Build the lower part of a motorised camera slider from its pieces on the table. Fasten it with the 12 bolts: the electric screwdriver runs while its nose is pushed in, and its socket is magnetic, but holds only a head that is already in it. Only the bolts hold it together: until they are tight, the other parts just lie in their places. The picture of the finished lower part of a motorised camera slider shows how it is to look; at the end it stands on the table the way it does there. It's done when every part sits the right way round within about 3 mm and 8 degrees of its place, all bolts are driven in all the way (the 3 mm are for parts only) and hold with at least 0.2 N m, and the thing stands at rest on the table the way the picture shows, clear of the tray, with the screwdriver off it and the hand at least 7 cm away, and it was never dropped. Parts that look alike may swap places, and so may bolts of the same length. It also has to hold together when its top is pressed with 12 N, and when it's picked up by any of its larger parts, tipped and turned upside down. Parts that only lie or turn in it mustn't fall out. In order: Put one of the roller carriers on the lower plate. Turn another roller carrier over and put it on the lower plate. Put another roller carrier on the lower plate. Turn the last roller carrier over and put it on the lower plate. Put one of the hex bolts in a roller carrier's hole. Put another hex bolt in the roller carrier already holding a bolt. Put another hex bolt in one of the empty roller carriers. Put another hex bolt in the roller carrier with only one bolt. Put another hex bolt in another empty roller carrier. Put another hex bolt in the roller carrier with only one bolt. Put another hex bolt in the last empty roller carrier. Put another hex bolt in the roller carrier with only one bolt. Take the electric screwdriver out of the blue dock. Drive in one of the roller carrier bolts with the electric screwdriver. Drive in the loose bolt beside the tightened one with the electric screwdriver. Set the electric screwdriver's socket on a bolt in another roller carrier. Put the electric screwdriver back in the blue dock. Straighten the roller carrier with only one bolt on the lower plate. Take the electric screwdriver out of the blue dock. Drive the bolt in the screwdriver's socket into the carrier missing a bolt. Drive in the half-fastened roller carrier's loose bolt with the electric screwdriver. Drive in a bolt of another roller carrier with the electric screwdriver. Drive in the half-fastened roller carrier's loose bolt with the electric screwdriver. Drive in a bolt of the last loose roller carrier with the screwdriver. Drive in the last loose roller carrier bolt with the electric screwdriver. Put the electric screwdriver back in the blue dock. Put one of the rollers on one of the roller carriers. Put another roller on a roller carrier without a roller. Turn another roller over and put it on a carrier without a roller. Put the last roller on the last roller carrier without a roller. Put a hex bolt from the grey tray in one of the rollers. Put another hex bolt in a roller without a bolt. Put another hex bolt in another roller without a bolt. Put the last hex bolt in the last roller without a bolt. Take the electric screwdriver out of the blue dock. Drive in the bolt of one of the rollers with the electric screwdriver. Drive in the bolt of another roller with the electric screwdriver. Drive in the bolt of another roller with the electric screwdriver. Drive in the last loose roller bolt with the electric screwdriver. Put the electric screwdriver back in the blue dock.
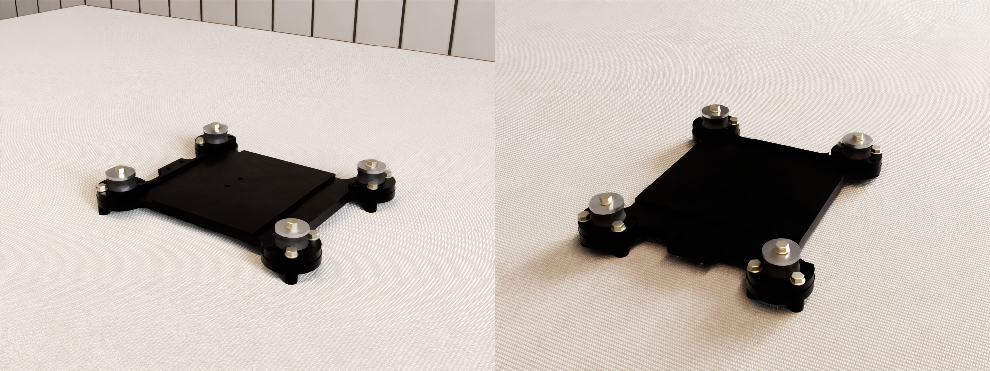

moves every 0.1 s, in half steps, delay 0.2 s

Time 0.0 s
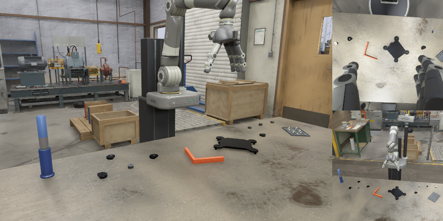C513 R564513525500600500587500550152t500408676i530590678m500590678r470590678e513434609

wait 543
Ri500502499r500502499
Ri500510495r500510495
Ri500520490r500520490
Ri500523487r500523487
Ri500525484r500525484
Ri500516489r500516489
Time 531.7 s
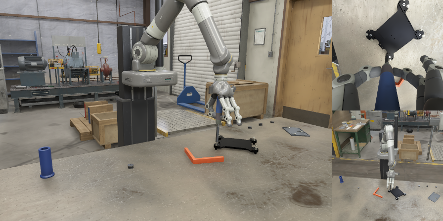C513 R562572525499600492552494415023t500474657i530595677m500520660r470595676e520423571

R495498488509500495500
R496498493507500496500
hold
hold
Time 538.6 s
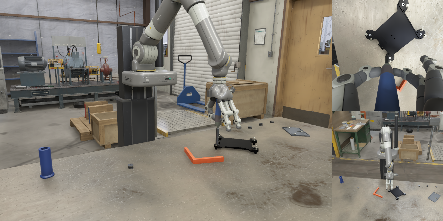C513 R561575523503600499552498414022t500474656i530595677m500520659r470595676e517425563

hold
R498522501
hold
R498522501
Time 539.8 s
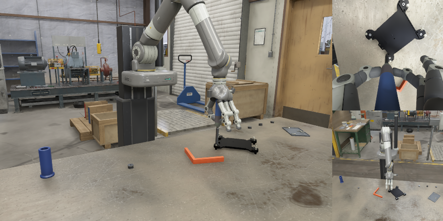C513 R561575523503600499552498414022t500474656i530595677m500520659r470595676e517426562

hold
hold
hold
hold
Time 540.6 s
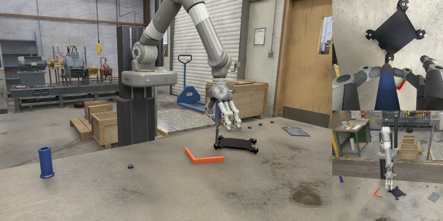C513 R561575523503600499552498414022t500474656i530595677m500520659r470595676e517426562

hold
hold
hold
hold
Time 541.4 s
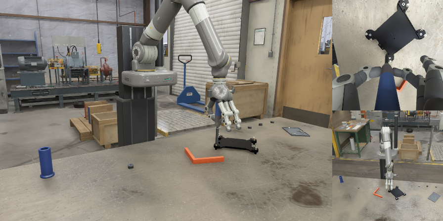C513 R561575523503600499552498414022t500474656i530595677m500520659r470595676e517426562

hold
hold
hold
hold
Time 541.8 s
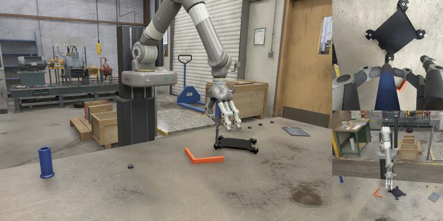C513 R561575523503600499552498414022t500474656i530595677m500520659r470595676e517426562

hold
hold
hold
hold
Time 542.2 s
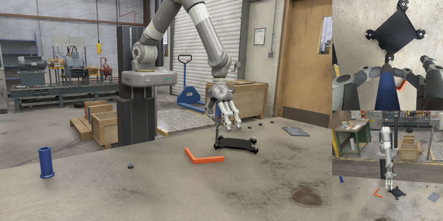C513 R561575523503600499552498414022t500474656i530595677m500520659r470595676e517426562

hold
hold
hold
R505520503498500507500
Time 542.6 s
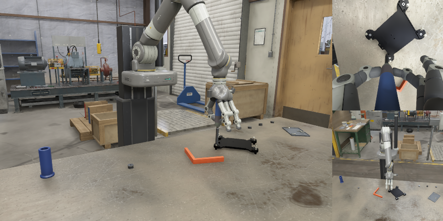C513 R561575523503600499552498414022t500474656i530595677m500520659r470595676e517426562

R515518506497500515500
R524516506495500522500
R526514506495500525500
R526514506495500525500
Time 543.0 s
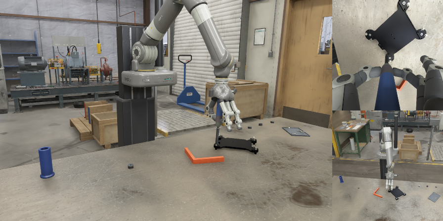C513 R562575523498600498552500414022t500474657i530595677m500520659r470595676e521427565

R529514507495500525500
R529516507494500526500
R528516508492500525500
R528514508494498524500
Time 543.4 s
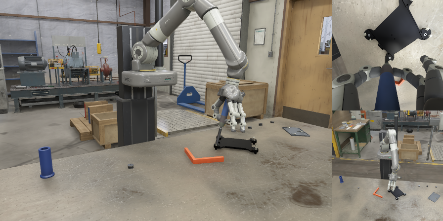C513 R568576524477597495550507414022t500474657i530595677m500520659r470595676e536436572

R525512508495498522500
R518506506496500517500
R507498502
R500490500
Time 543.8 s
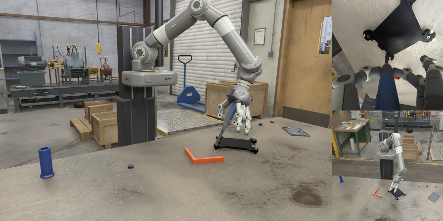C513 R572576525461592491549512414023t500474657i530595677m500520659r470595676e544444576

R500486500500500500500
R500490500
R501496502
hold
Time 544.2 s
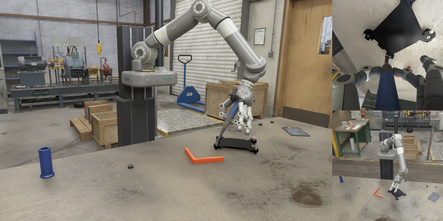C513 R573575525458590490549513414023t500474657i530595677m500520660r470595676e546445577

R500498500
hold
hold
hold
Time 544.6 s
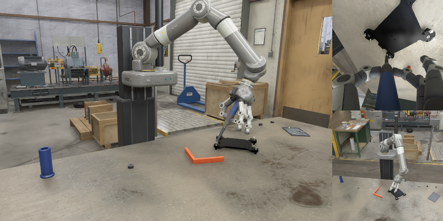C513 R573575525458590490549513414023t500474657i530595677m500520660r470595676e546445577

hold
hold
hold
hold
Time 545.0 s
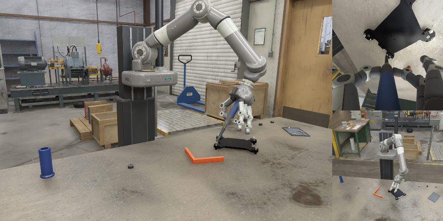C513 R573575525458590490549513414023t500474657i530595677m500520660r470595676e546445577

hold
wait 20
R494492500502500496500
R487480498504500486500
R477468501505504475500
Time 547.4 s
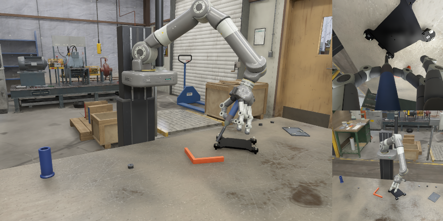C513 R573575525458590490549513414023t500474657i530595677m500520660r470595676e546445577

R471456512506512466500
R473458530504522465500
R479474552503534469500
R483492564502542472500
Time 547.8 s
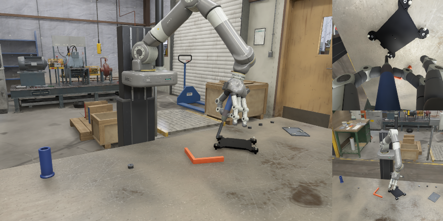C513 R569567527477597495545506411023t500474657i530595677m500520660r470595676e534432576

R487502566501542473500
R488504557499536477500
R492504541498524486500
R495504522499514493500
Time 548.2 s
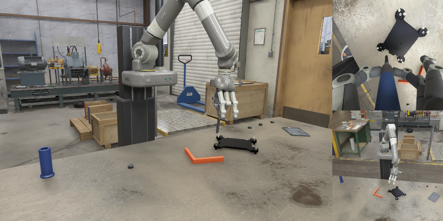C513 R566566541497600499517499402023t500474657i530595677m500520660r470595676e522420580

hold
hold
hold
hold
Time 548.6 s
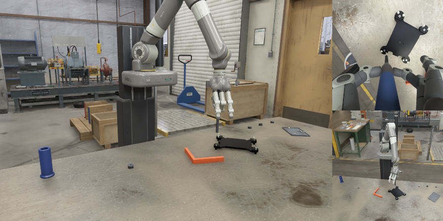C513 R565567545503600498508498400023t500474657i530595677m500520660r470595676e519417583

hold
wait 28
R498498501502500499500
R493502495506500492500e487498485
R484506487511500483500e472498461
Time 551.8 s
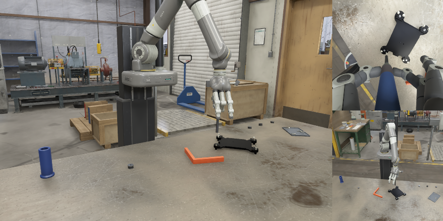C513 R565567545502600498508498400023t500474657i530595677m500520660r470595676e519417583

R479510481515500477500e458498441
R478510480516502476500
R484508484513502478500e457506440
R494508492
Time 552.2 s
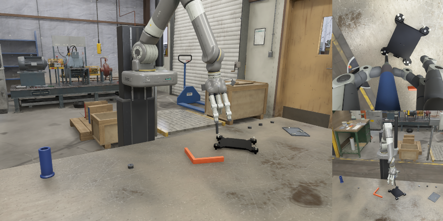C513 R562569543515599507508506400023t500474657i530595677m500520660r470595676e514417575

R500506500502500496500
R503502500
hold
hold
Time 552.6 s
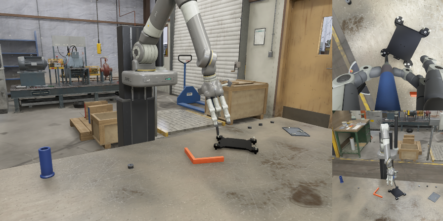C513 R561571542522597511508509401023t500474657i530595677m500520660r470595676e509418567

hold
hold
hold
hold
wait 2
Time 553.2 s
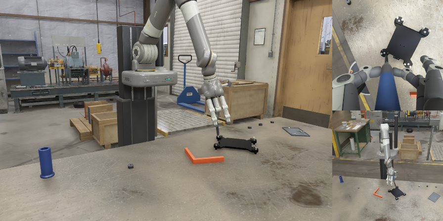C513 R561571541523597511508509401023t500474657i530595677m500520660r470595676e509418567

hold
hold
hold
hold
hold
hold
hold
Rm500475485
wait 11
R498500501
R500502500
R500502500
hold
R498500501
hold
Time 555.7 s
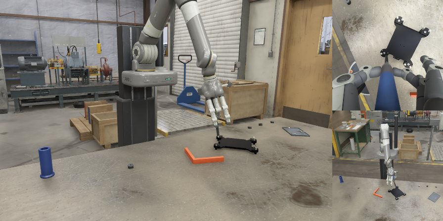C513 R561572541523597511508509401023t500474657i530595677m500520660r470595676e509419566

hold
R500498500
hold
R500502500
R501506502
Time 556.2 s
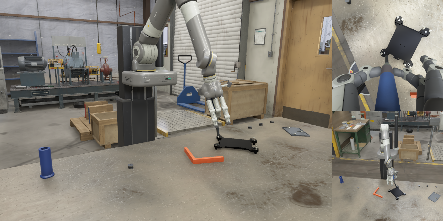C513 R561572542523597511508509401023t500474657i530595677m500520660r470595676e509419566

R501506502
R501506502
hold
R501506502
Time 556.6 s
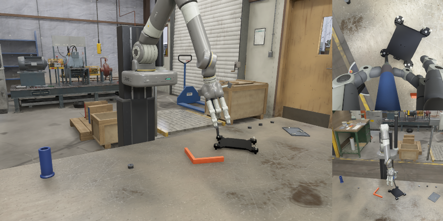C513 R562573542523597511508509401023t500474657i530595677m500520660r470595676e510419566

hold
R501506502
hold
hold
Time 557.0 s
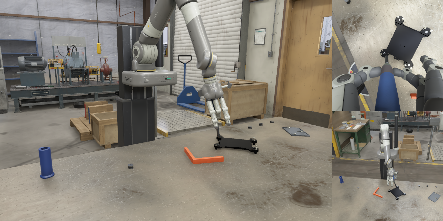C513 R562573542523597511508509401022t500474657i530595677m500520660r470595676e510420565

hold
hold
hold
hold
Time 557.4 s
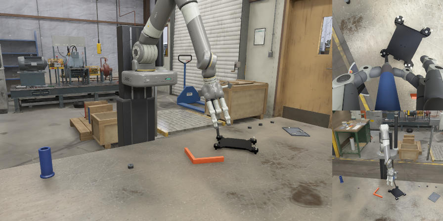C513 R562573542523597511508509401022t500474657i530595677m500520660r470595676e510420565

hold
R500502500
R500498500500500503500
R503496503497500505500
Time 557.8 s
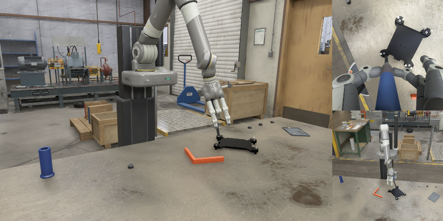C513 R562573542523597511509509401022t500474657i530595677m500520659r470595676e510420565

R508498506495500510500
R512498508493500511500
R513498510492500512500
R513498510492500512500
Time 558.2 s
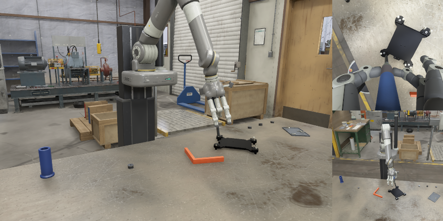C513 R563572543518598508509507401023t500474657i530595677m500520660r470595676e514419571

R513500510492500512500
R512500508492500512500
R511500509492500509500
R513502510492500509500
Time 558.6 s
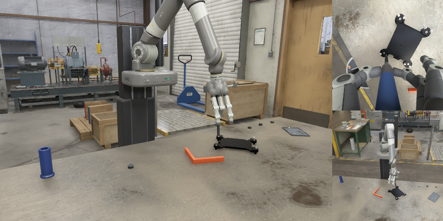C513 R566571544509600503508502400023t500474657i530595677m500520660r470595676e521419580

R512502508494500508500
R508502506497500505500
hold
R500502500
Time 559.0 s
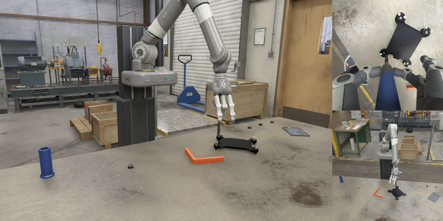C513 R568571546503600498508498400023t500474657i530595677m500520660r470595676e526420586

hold
hold
hold
hold
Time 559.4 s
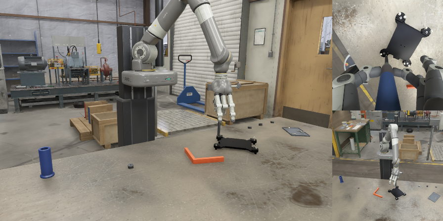C513 R568571546503600498508498400023t500474657i530595677m500520660r470595676e526420586

hold
hold
hold
hold
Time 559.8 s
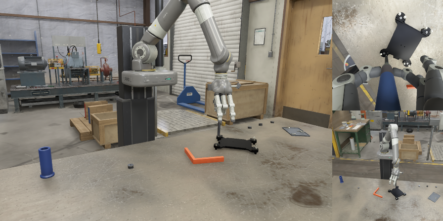C513 R568571546503600498508498400023t500474657i530595677m500520660r470595676e526420586

hold
hold
hold
hold
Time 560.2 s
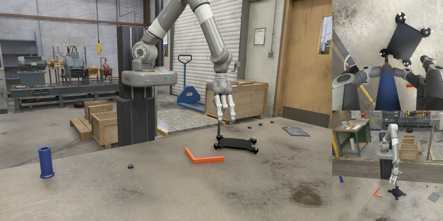C513 R568571546503600498508498400023t500474657i530595677m500520660r470595676e526420586

hold
hold
hold
hold
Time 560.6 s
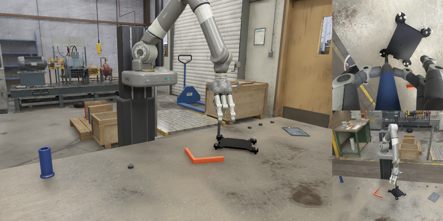C513 R568571546503600498508498400022t500474657i530595677m500520660r470595676e526420586

hold
hold
hold
hold
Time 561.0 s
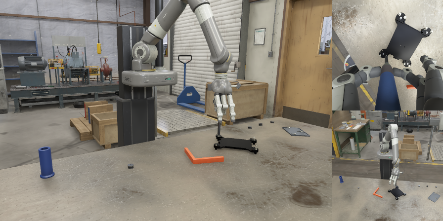C513 R568571546503600498508498400022t500474657i530595677m500520660r470595676e526420586

hold
hold
hold
hold
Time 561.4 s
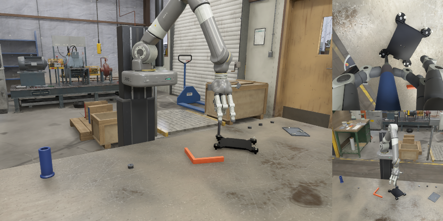C513 R568571546503600498508498400022t500474657i530595677m500520660r470595676e526420586

hold
hold
hold
hold
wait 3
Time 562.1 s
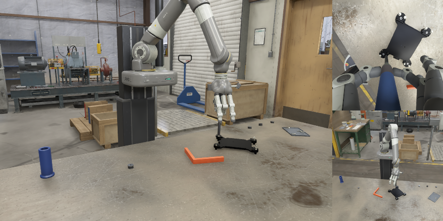C513 R568571546504600498508498400022t500474657i530595677m500520660r470595676e526420586

hold
R497502497
hold
R497502497
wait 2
R500502500
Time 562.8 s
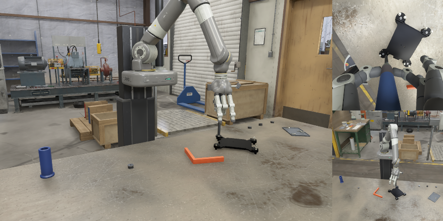C513 R568571546504600499508498400022t500474657i530595677m500520660r470595676e525420586

R500502503
hold
R498502501
R497502500
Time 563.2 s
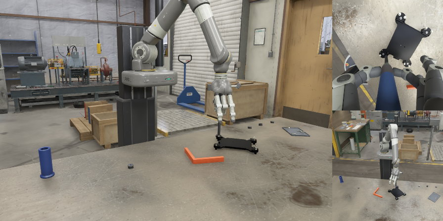C513 R568571546504600499508498400022t500474657i530595677m500520660r470595676e525420586

hold
R496502498
hold
R499502498
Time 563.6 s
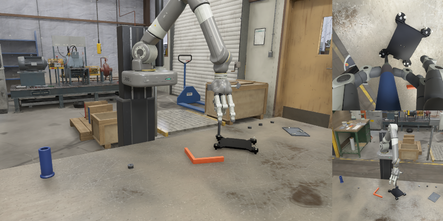C513 R567571546504600498508498400022t500474657i530595677m500520660r470595676e525420586

R500502500
hold
hold
R500502500
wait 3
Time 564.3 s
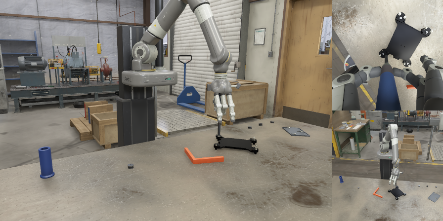C513 R568571546504600499508498400022t500474657i530595677m500520660r470595676e525420586

hold
hold
hold
hold
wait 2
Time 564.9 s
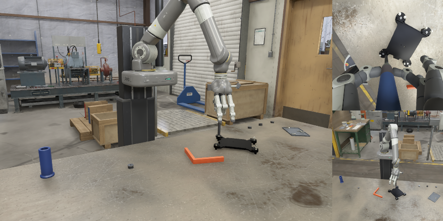C513 R568571546504600499508498400022t500474657i530595677m500520660r470595676e525420586

hold
hold
hold
hold
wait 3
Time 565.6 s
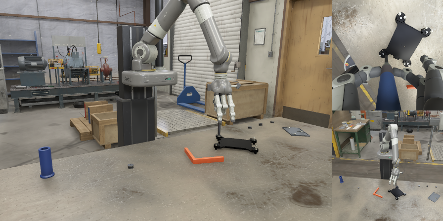C513 R568571546504600499508498400022t500474657i530595677m500520660r470595676e525420586

hold
hold
hold
hold
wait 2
